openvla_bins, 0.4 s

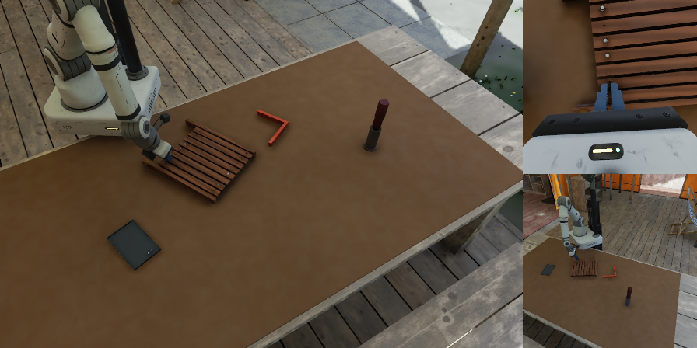R -321 -58 1372, 20 35 92, 83 43 -34, 6. Base. Camera 1849, 1 -62 -78

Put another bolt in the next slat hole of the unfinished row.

128 131 132 128 128 128 0 128 128 128
